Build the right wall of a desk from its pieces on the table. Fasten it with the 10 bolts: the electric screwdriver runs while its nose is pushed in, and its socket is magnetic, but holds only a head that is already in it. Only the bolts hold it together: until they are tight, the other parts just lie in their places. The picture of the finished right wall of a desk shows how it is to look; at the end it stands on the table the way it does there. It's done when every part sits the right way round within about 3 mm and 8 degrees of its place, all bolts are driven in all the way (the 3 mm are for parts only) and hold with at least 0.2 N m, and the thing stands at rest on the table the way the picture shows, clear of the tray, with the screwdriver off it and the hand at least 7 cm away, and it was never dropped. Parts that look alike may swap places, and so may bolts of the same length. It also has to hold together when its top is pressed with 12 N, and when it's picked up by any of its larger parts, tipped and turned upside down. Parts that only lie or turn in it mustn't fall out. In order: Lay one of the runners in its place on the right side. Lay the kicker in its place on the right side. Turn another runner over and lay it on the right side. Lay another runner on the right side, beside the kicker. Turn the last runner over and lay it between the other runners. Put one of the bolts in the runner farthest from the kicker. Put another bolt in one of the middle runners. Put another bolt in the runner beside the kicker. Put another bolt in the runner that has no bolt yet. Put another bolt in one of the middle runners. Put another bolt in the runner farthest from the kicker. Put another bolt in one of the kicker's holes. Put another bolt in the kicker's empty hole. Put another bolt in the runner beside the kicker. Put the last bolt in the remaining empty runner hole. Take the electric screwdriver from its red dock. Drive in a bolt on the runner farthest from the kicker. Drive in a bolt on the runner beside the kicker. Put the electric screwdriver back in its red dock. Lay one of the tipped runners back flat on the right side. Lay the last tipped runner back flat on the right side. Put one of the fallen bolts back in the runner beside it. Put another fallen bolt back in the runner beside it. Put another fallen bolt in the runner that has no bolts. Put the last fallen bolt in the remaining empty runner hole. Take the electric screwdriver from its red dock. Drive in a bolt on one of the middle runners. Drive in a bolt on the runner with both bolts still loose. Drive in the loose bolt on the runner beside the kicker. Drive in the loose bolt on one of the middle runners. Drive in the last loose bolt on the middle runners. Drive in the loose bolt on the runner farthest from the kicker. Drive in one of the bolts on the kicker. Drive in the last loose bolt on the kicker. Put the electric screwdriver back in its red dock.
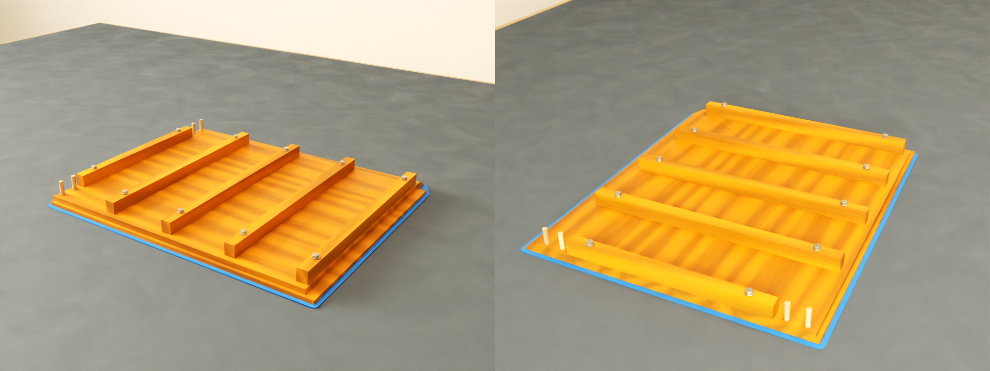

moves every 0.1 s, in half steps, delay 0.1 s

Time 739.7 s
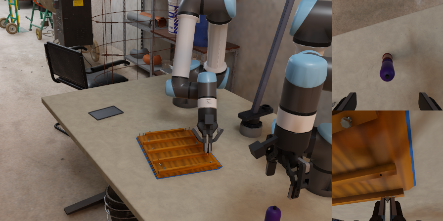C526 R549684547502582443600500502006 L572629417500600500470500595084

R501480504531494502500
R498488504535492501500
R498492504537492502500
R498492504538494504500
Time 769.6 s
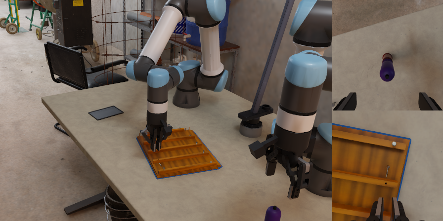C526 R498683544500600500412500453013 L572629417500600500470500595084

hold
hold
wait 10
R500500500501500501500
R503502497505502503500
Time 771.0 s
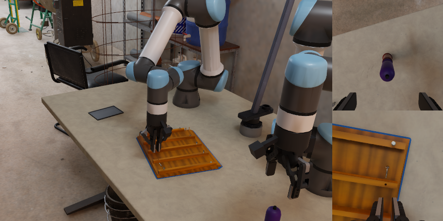C526 R498684544500600500412500453013 L572629417500600500470500595084

R505502493510502505500
R506504489519504510500
R508504485528508513500
R511506482532510515500
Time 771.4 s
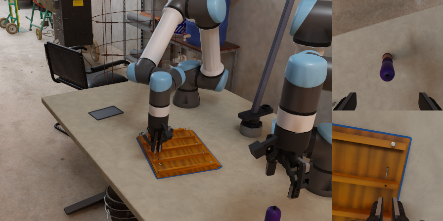C526 R499684543496600508411500455013 L572629417500600500470500595084

R510506481532508515500
R510506481532508515500
R511506479532508515500
R511506479533510513500
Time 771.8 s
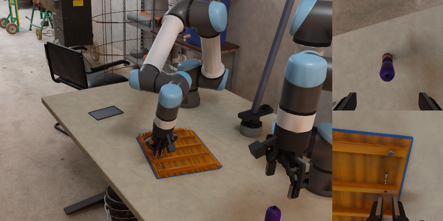C526 R501685539487594531408500461013 L572629417500600500470500595084

R511508482533510513500
R508508485528506510500
R506512486519504507500
R503514492511504503500
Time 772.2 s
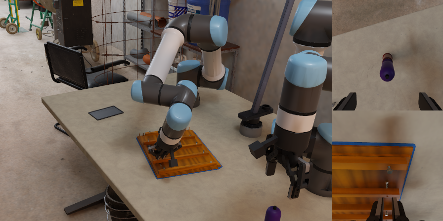C526 R503687535481583553406500467013 L572629417500600500470500595084

R503516497
R501516499
R501518499
R501518499
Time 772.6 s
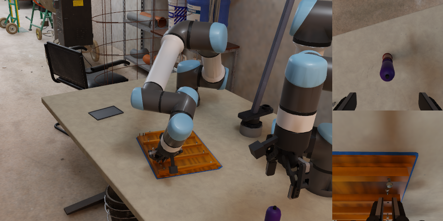C526 R503690534481580557405500468013 L572629417500600500470500595084

R500514500
R500510500
R500508500
hold
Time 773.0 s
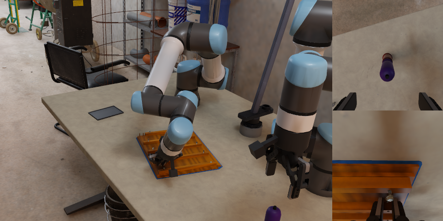C526 R504693534481580557405500468013 L572629417500600500470500595084

hold
hold
hold
hold
hold
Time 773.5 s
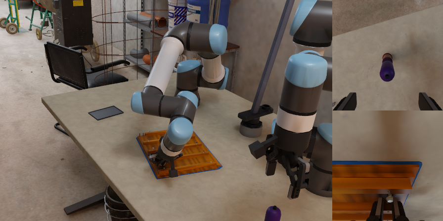C526 R504693534481580557405500468013 L572629417499600500470500595084

hold
R500500500
R500498503
hold
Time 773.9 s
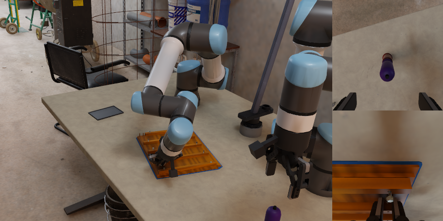C526 R504693534481580557405500468013 L572629417500600500470500595084

R499500501
R499502501
R500504500
hold
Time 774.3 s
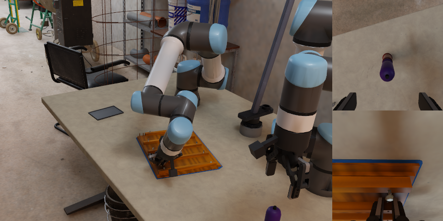C526 R503693534481580557405500468013 L572629417499600500470500595084

R501502501500500500494
R501502501500500500494
R500502500
hold
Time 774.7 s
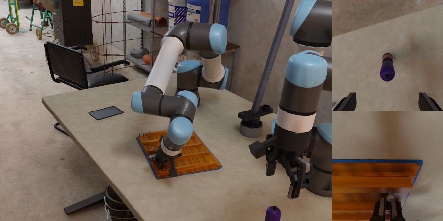C526 R503693534481580557405500468006 L572629417499600500470500595084

hold
hold
hold
hold
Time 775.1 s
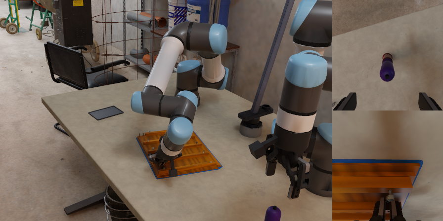C526 R503693534481580557405500468006 L572629417499600500470500595084

hold
hold
hold
hold
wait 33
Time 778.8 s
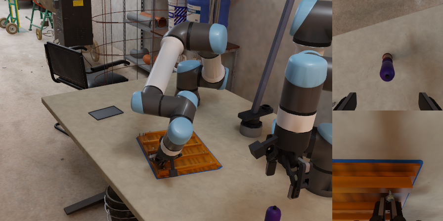C526 R503693534481580557405500468006 L572629417499600500470500595084

hold
hold
hold
hold
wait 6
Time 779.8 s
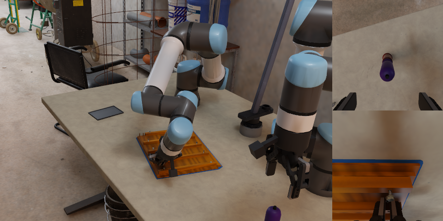C526 R503693534481580557405500468006 L572629417499600500470500595084

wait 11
R500498500
R500492500
R500480500
R500466500
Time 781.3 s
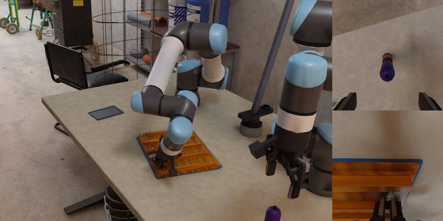C526 R503692534481580557405500468006 L572629417500600500470500595084

R501458501496500498500
R500458503489500497500
R497466505482500495500
R497476505475500490500
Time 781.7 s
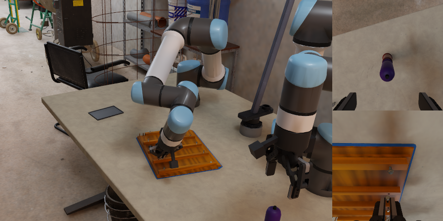C526 R504684535482582554405500468006 L572629417499600500470500595084

R497486505468500488500
R497490508465500488500
R497492508465500488500
R497492508465500488500
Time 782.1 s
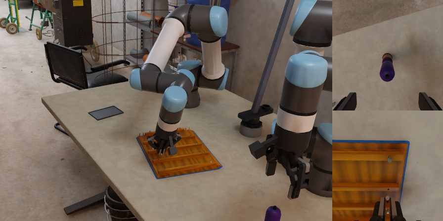C526 R503680536488593535405500468006 L572629417499600500470500595084

R497492508464500487500
R495492510462500488500
R497494508462500488500
R499492508464500487500
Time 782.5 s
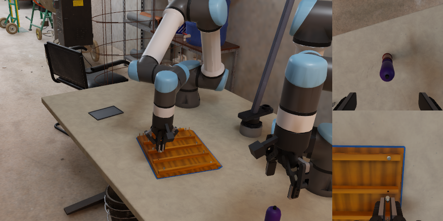C526 R502679538497600509405500468006 L572629417499600500470500595084

R498492510465502488500
R497492508465502488500
R495494510465500488500
R495492510465500488500
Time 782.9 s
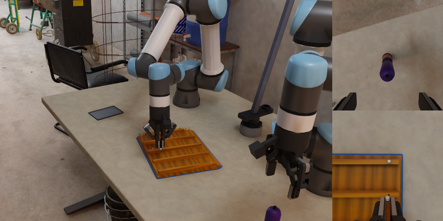C526 R502677540506598483405500469006 L572629417499600500470500595084

R497492508465500488500
R497492508464500487500
R497494508464500487500
R497492508464500487500
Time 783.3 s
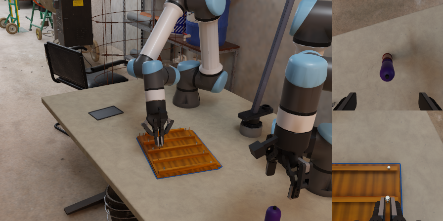C526 R501675541514590458405500469006 L572629417499600500470500595084

R497496508465500488500
R495502507469500490500
R497510505476500492500
R497518503483500493500
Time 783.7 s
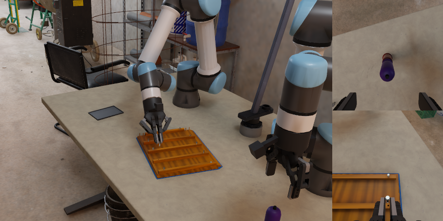C526 R501674543520575436405500469006 L572629417499600500470500595084

R499524501489500494500
R497522500495500497500
R499516499
hold
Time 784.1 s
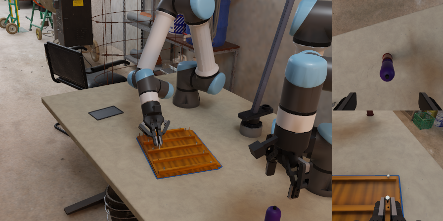C526 R500678544522568430405500470006 L572629417499600500470500595084

hold
hold
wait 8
R500502500
R500508500
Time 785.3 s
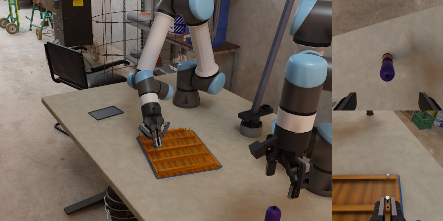C526 R500679544522568430405500469006 L572629417500600500470500595084

R500516500
R500526500
R500534500
R501534501
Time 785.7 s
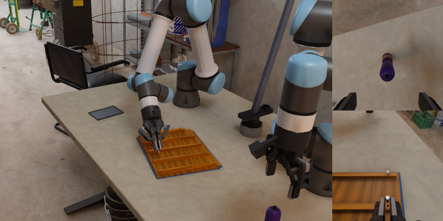C526 R500683544522568430405500469006 L572629417500600500470500595084

R501530501
R500520500
R500514500
R500508500
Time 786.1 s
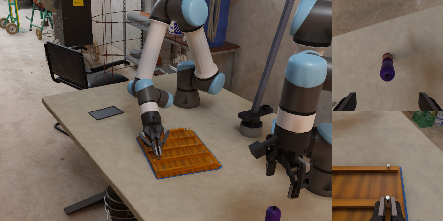C526 R500689544522568430405500469006 L572629417499600500470500595084

hold
hold
R500500500
hold
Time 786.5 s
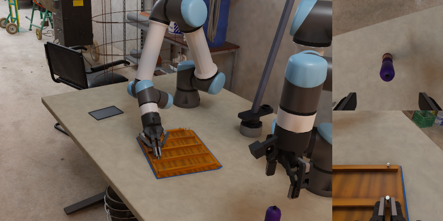C526 R500689544522568430405500469006 L572629417500600500470500595084

hold
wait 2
R500502500
R500504500
R499506499
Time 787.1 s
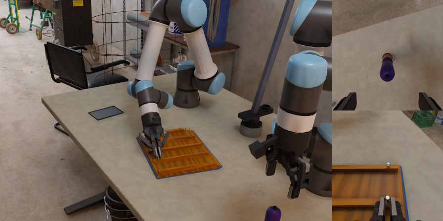C526 R500690544522568430405500469006 L572629417500600500470500595084

hold
R500504500500500500507
hold
hold
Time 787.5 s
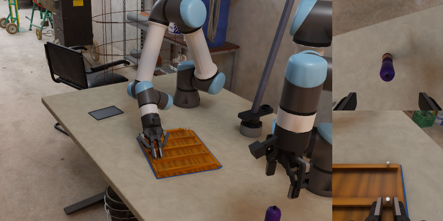C526 R500691544523568430405500469013 L572629417500600500470500595084

hold
hold
hold
hold
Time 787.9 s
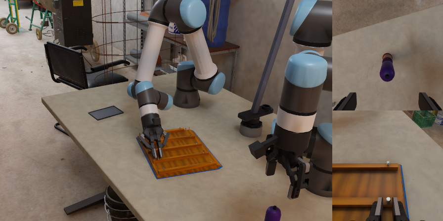C526 R500691544522568430405500469014 L572629417500600500470500595084

hold
hold
hold
hold
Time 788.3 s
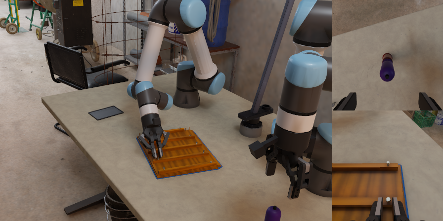C526 R500691544522568430405500469014 L572629417500600500470500595084

hold
hold
hold
hold
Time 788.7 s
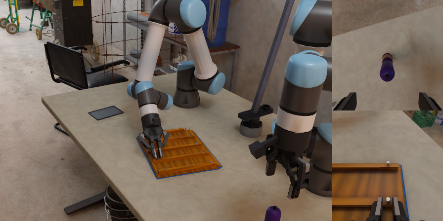C526 R500691544522568430405500469014 L572629417500600500470500595084

hold
hold
hold
hold
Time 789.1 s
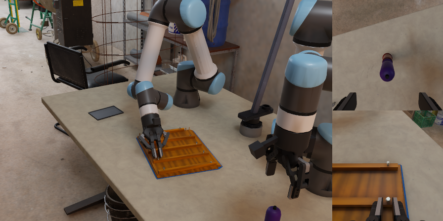C526 R500691544522568430405500469014 L572629417500600500470500595084

hold
hold
hold
hold
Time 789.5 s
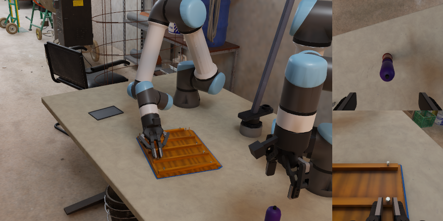C526 R500691544522568430405500469014 L572629417500600500470500595084

hold
hold
hold
hold
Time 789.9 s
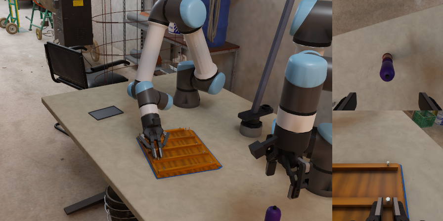C526 R500691544522568430405500469014 L572629417500600500470500595084

hold
hold
hold
hold
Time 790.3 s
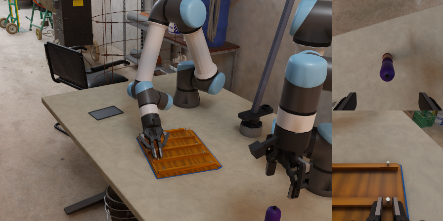C526 R500691544522568430405500469014 L572629417500600500470500595084

hold
hold
hold
hold
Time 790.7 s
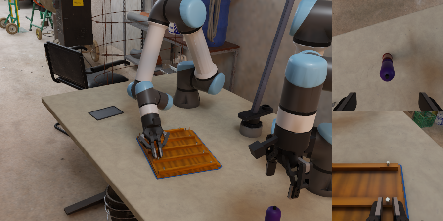C526 R500691544522568430405500469014 L572629417500600500470500595084

hold
hold
hold
hold
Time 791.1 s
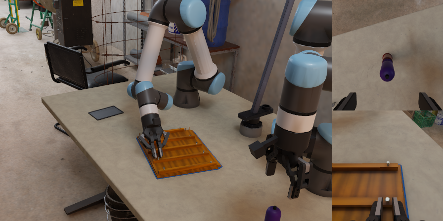C526 R500691544522568430405500469014 L572629417500600500470500595084

hold
hold
hold
hold
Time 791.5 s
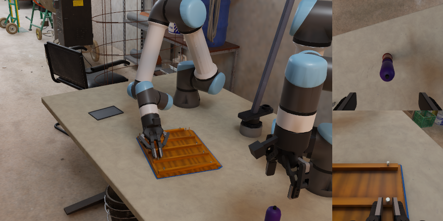C526 R500691544522568430405500469014 L572629417500600500470500595084

hold
hold
hold
hold
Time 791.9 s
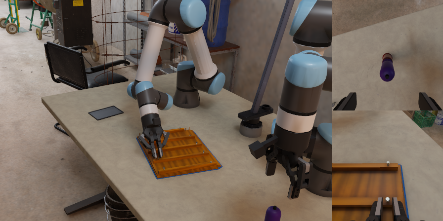C526 R500691544522568430405500469014 L572629417500600500470500595084

hold
hold
hold
hold
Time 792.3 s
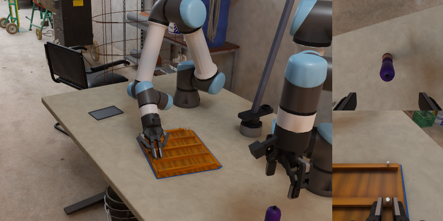C526 R500691544522568430405500469014 L572629417500600500470500595084

hold
hold
hold
hold
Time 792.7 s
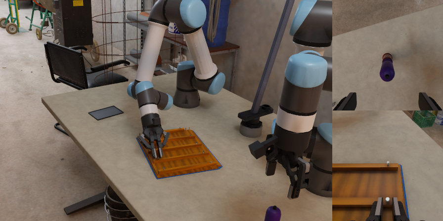C526 R500691544522568430405500469014 L572629417500600500470500595084

hold
hold
hold
hold
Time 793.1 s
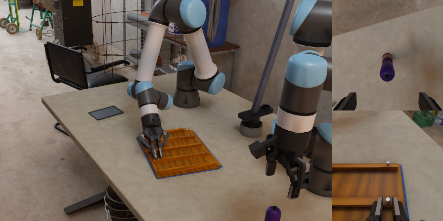C526 R500691544522568430405500469014 L572629417500600500470500595084

hold
hold
hold
hold
